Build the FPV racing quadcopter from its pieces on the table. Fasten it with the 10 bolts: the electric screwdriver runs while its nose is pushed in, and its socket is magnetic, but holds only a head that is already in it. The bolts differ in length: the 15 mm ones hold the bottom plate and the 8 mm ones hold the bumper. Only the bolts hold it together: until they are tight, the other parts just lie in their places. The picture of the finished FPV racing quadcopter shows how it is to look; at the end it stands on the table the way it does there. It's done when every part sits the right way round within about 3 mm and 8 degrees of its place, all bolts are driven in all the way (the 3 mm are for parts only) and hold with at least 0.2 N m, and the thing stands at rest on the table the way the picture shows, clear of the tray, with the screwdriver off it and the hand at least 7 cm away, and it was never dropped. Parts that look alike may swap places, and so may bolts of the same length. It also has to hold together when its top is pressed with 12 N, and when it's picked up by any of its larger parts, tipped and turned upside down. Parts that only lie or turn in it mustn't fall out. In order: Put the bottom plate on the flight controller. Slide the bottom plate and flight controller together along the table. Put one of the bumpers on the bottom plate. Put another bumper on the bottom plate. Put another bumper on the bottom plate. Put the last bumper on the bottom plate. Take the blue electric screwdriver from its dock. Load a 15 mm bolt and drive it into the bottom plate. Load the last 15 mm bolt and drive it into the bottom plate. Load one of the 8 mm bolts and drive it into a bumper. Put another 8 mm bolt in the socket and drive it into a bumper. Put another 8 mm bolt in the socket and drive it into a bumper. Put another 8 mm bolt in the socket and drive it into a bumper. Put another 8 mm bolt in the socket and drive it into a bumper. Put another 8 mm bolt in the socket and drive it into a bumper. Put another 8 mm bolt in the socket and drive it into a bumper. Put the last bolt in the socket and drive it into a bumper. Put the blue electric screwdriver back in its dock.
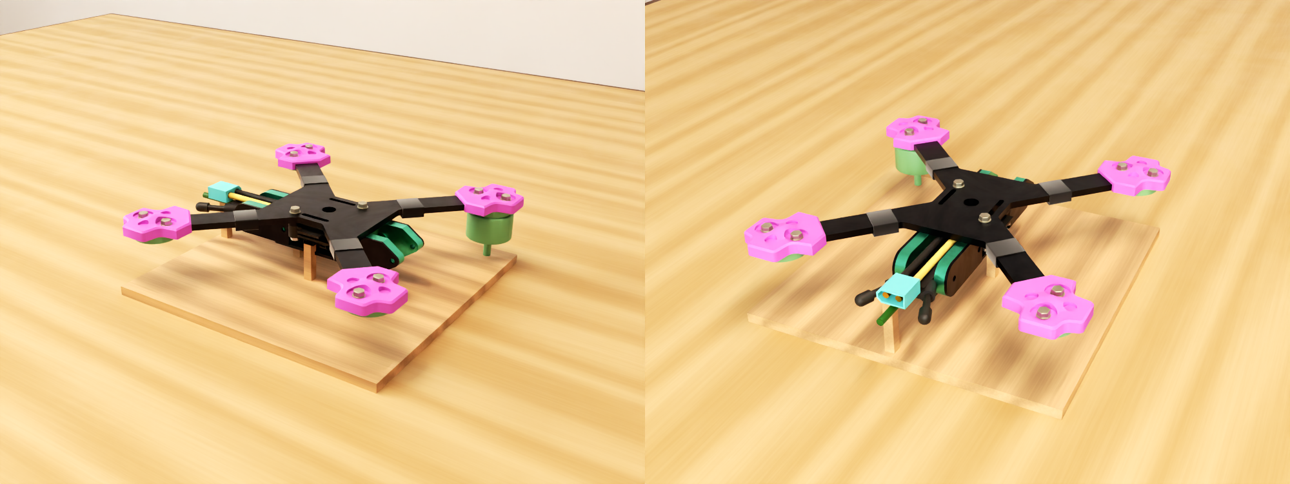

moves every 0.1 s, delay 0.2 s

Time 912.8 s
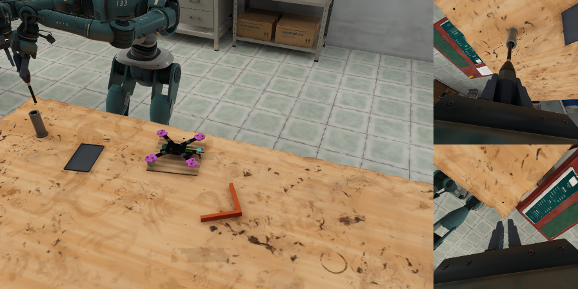C540 R288679596501600500417501444010e262646663 L321662541464590475557500418034e413631559

L492518492
L496526495
L500532498
L501534500
L501533500e504515498
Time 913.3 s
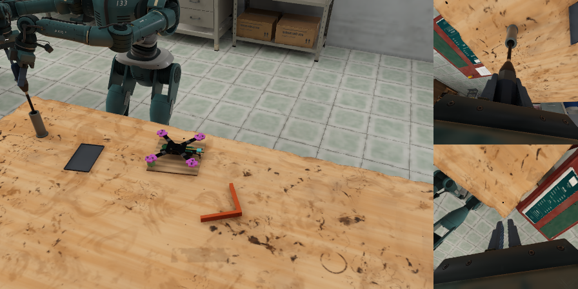C540 R288679596501600500417501444010e262646663 L318671538463590475557500418034e412636560

Re500501500 L501534501
L500531501
L500521501
L500513501
L500505500
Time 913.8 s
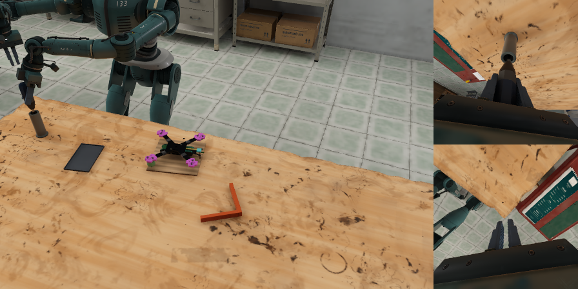C540 R288679596501600500417501444010e262646663 L318692538463590475557500418034e413645559

L501504500
L501503500
L500502500
hold
hold
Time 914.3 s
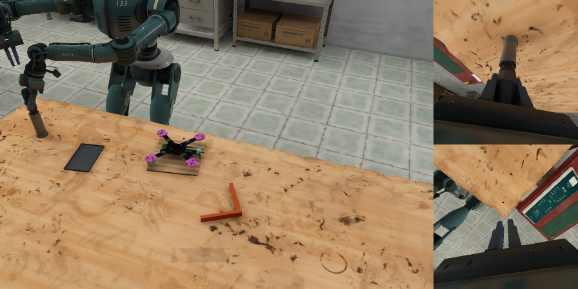C540 R288679596501600500417501444010e262646663 L318695538463589475557500418034e413647559

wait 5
L501500500500500500526
hold
hold
hold
hold
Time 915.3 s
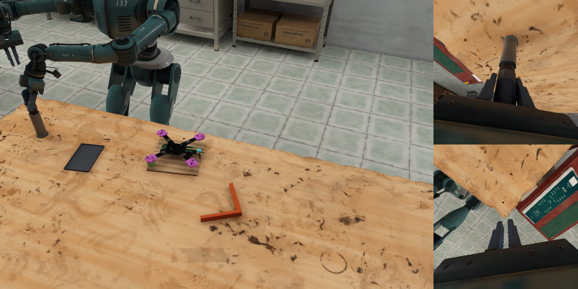C540 R288679596501600500417501444010e262646663 L318695538463589475557501418047e413647559

hold
hold
L504489503
L510475507
L513467508
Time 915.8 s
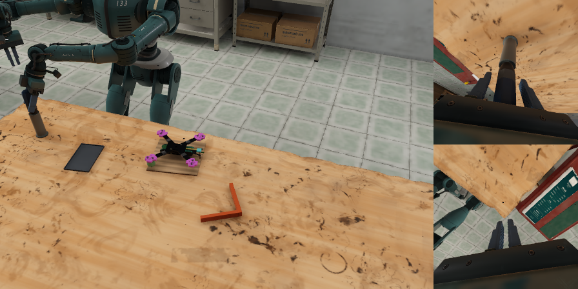C540 R288679595501600500417501444010e262646663 L319693538463590475557500418060e414646559

L512467508
L512467509
L514469509
L510478506
hold
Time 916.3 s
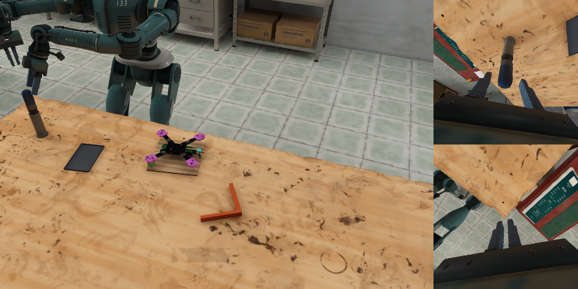C540 R288679596501600500417501444010e262646663 L326675543463589475557500418060e421638556

L500499500
hold
L500500500
hold
hold
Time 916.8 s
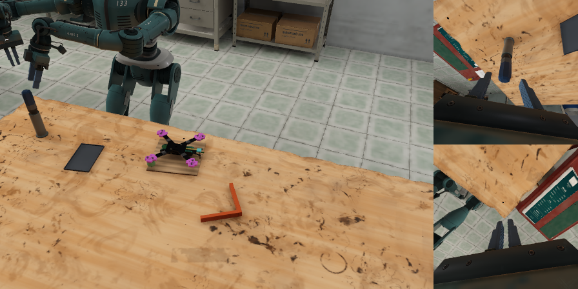C540 R288679596501600500417501444010e262646663 L327673544463590475557501418060e421637556

hold
hold
hold
hold
hold
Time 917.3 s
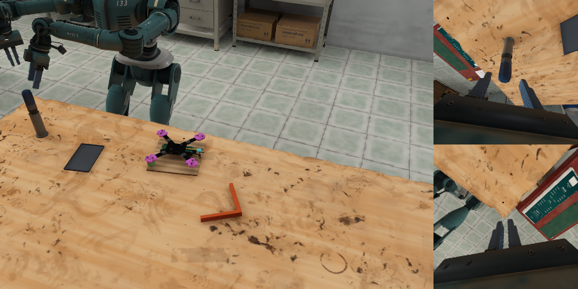C540 R288679596501600500417501444010e262646663 L327673544463590475557500418060e421637556

done
